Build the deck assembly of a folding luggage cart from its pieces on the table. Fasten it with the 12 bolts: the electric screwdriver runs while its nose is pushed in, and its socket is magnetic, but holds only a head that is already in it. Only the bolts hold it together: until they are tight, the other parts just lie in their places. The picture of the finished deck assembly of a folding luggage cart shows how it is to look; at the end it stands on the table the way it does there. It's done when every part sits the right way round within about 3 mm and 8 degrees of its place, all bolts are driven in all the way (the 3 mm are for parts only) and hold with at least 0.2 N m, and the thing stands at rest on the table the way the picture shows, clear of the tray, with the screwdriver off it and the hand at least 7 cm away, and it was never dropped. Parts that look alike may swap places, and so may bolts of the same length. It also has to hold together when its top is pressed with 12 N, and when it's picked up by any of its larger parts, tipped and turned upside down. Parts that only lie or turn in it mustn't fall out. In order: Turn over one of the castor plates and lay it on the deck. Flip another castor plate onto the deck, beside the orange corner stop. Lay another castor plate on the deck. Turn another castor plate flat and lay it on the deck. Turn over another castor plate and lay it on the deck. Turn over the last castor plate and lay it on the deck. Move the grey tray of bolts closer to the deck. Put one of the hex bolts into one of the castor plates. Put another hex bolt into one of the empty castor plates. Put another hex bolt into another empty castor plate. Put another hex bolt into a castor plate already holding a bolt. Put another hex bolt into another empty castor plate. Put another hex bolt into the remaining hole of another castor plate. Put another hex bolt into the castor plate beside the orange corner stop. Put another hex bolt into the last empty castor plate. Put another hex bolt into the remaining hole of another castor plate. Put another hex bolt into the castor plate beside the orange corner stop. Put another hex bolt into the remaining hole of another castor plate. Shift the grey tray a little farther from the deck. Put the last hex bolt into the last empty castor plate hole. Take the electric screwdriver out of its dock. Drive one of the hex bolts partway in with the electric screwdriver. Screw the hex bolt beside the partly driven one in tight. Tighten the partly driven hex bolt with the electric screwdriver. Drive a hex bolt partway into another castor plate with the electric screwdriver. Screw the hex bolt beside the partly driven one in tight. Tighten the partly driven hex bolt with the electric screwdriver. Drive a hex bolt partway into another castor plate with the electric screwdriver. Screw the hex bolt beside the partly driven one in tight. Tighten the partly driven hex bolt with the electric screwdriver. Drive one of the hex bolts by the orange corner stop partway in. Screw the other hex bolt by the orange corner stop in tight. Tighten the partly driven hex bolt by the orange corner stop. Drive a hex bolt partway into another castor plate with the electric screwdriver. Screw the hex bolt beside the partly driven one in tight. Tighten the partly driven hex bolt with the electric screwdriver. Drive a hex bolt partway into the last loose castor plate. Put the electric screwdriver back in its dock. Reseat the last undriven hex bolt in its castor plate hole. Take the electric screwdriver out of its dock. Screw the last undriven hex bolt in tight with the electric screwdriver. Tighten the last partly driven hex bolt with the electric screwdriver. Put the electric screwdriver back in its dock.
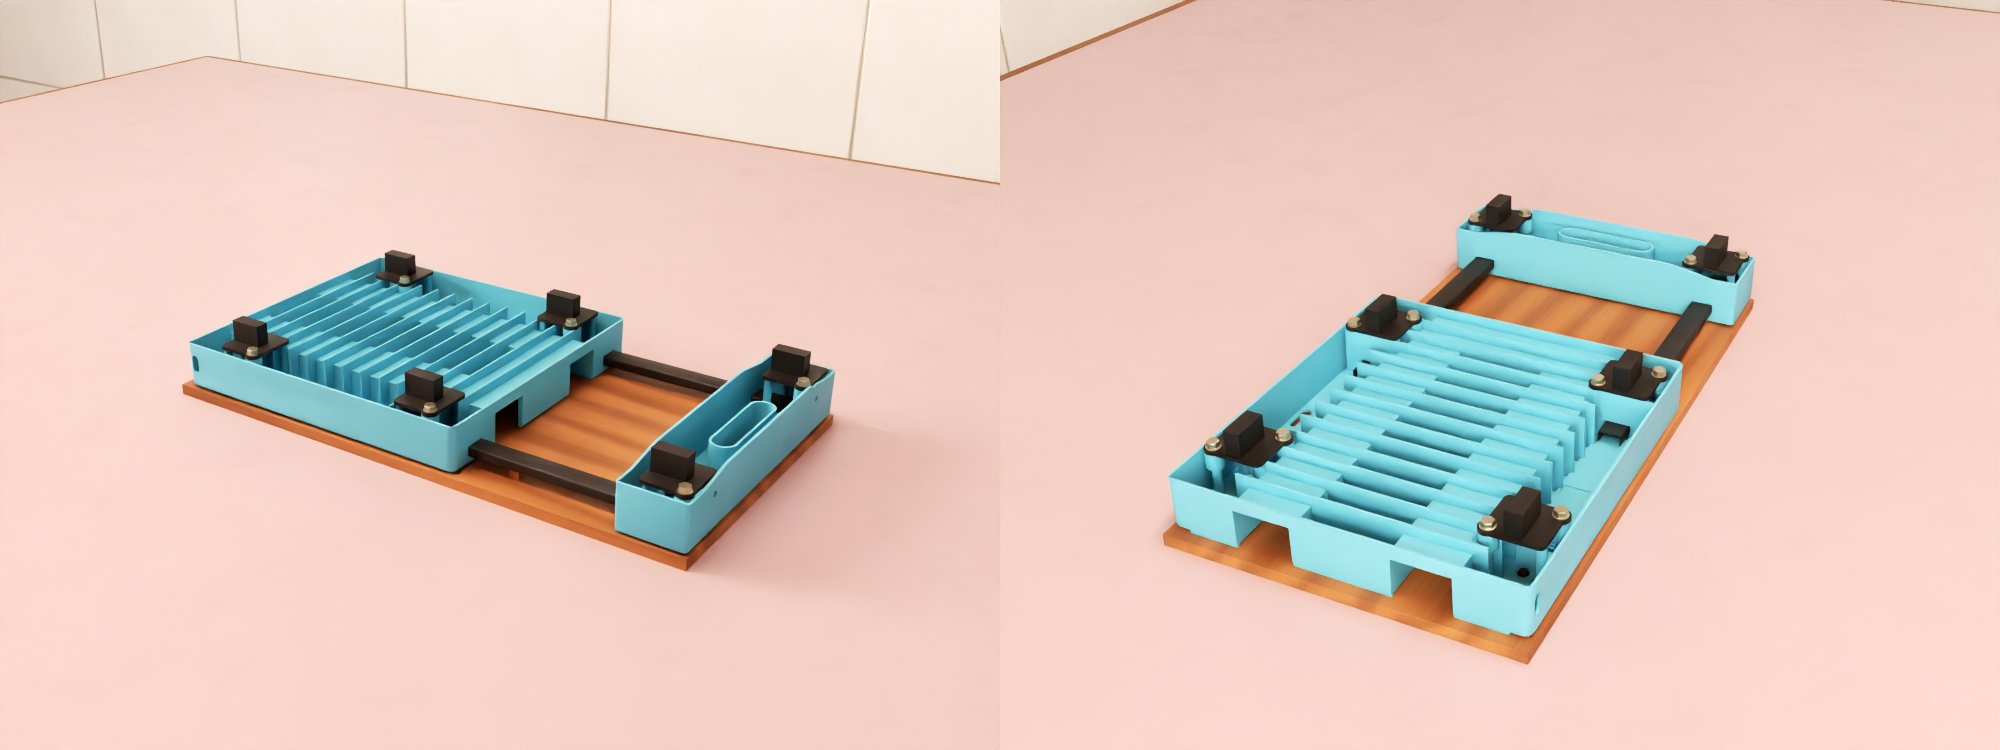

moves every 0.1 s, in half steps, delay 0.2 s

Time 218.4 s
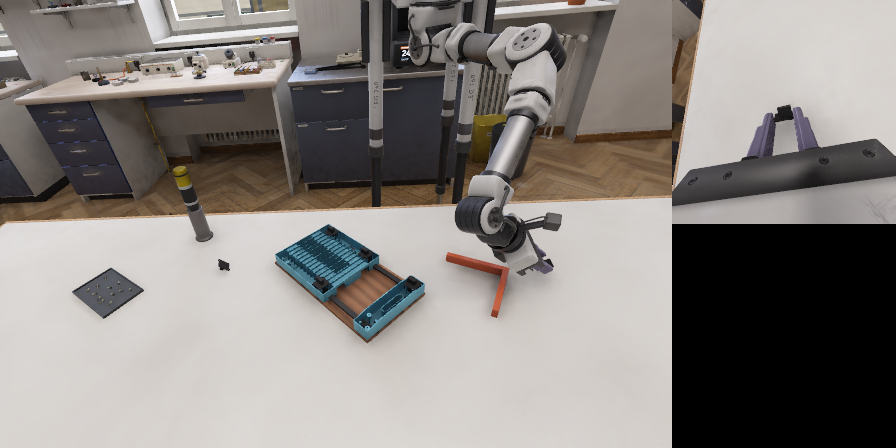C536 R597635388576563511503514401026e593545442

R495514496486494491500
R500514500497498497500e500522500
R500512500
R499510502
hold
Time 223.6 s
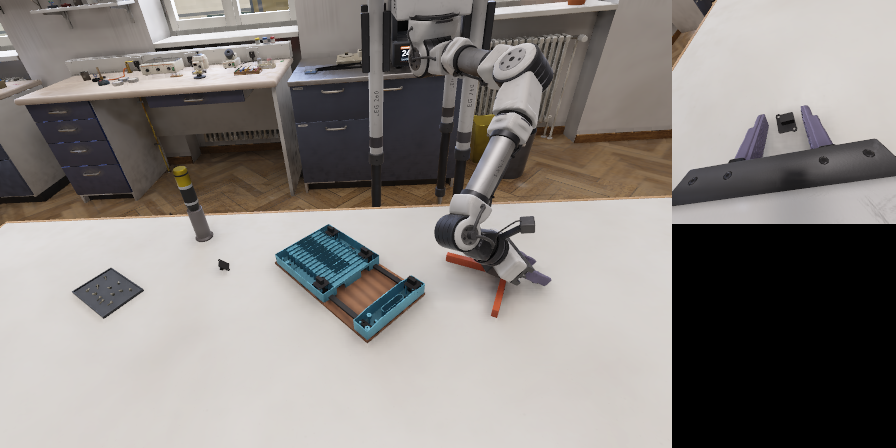C536 R596638386581557508510500400046e591550441

R500466500520518520500
R500482500533530533500
R500494500538540539500
R499498502538544539500
R499500502535546540500
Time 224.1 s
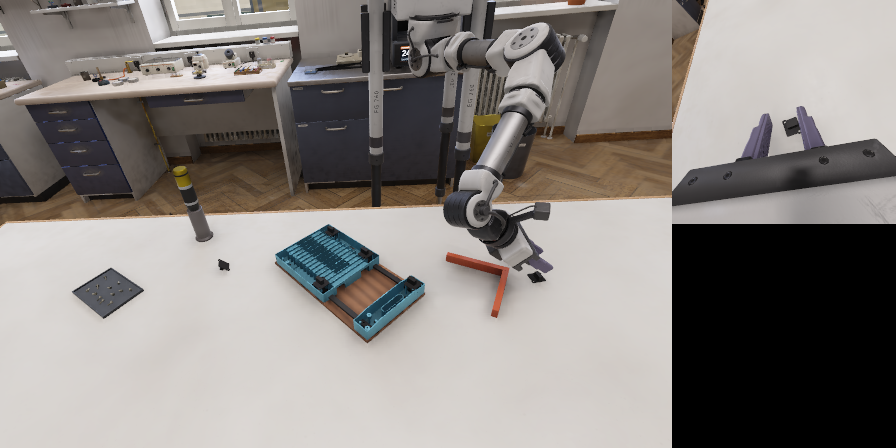C536 R596630386572570507492518402022e600541446

R500500500530548538500
R500502500528550539500
R499502502525552539500
R499502502520554538500
R500502500518554538500
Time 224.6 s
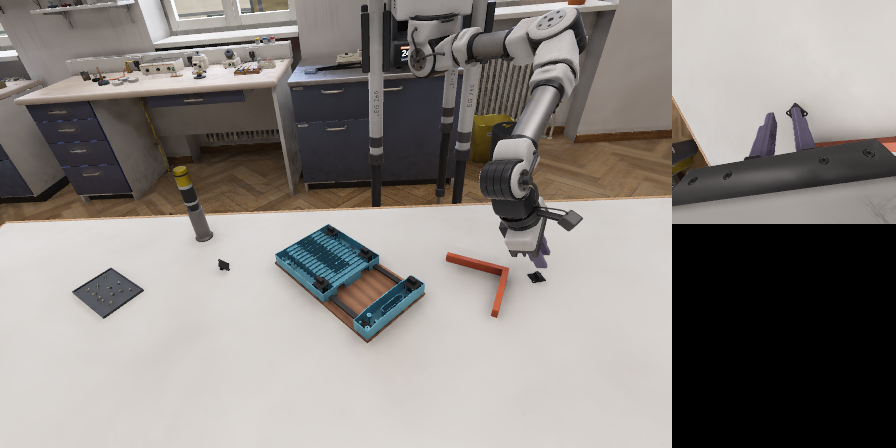C536 R595630387545589504443532425022e613539454

R500504500515556538500
R499504502510556537500
R499502502505552535500
R499502502501546530500
R500502500500534521500
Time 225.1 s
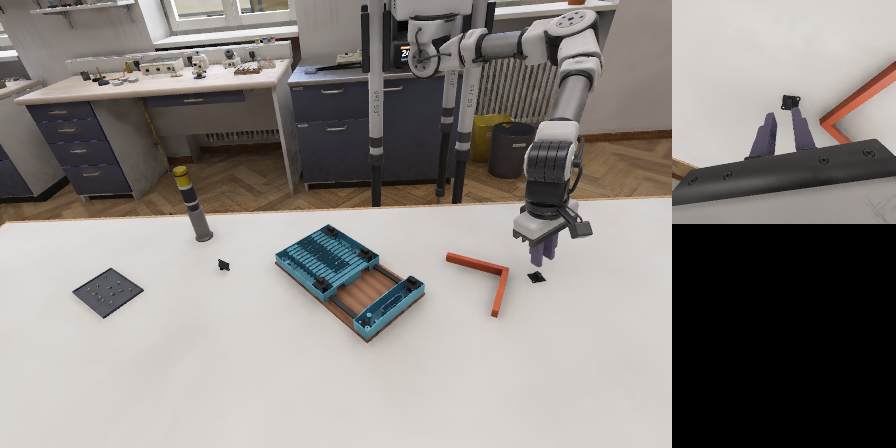C536 R595631387514599501406514467022e626543464

R500502500500522513500
R500500500499512507500
hold
hold
hold
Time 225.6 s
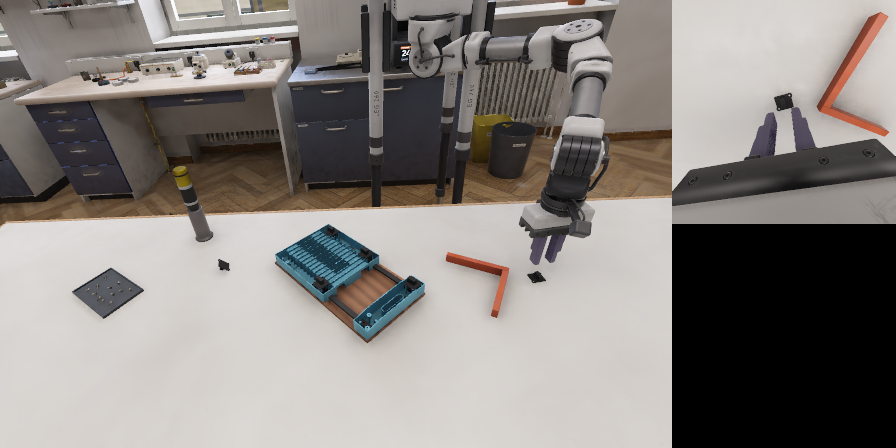C536 R595631387499600500400499490022e630547467

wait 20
R500504500
R500510500500496500500
R497520500500494500500
R497532500500494500500
R500538500500496500500
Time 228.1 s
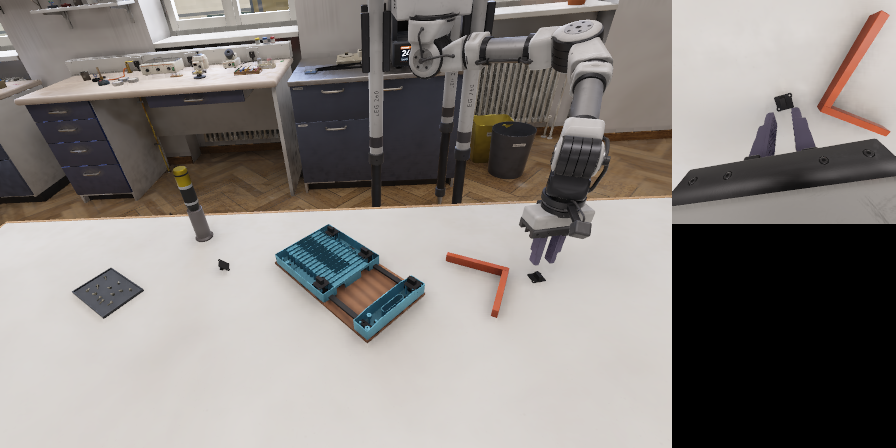C536 R595632387500600500401499488022e630548467

R500534500
R500526500500498500500
R500518500
R500510500
R500504500
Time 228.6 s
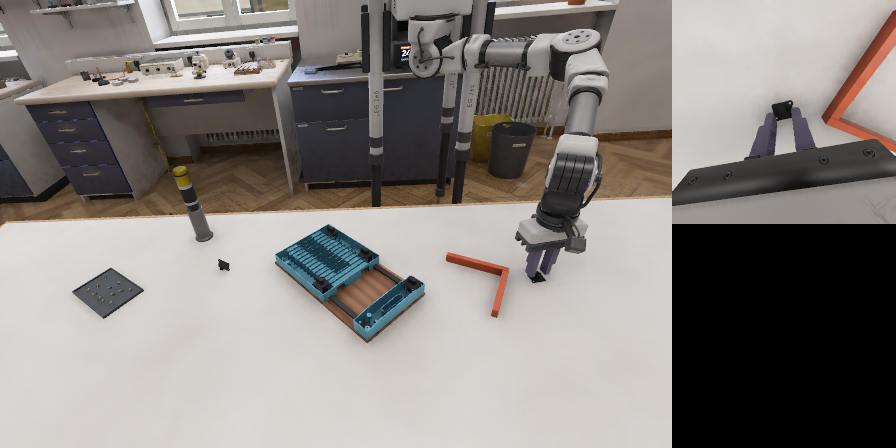C536 R595641387500600500401500485022e629552465

hold
R500500500500500500478
hold
hold
hold
hold
